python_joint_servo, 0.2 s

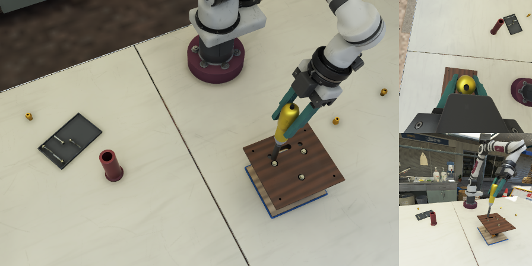R joints -4 20 84 -51 94 71, 409 -64 297, 0 -38 -92, -100 0 0, 35. Camera 719 -395 1005, -45 21 -87, 43 90 0
arm.servo_j([-0.069, 0.349, 1.471, -0.888, 1.634, 1.242])
arm.gripper.move(0.035)

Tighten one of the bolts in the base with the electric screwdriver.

arm.servo_j([-0.081, 0.354, 1.511, -0.862, 1.579, 1.292])
arm.gripper.move(0.000)
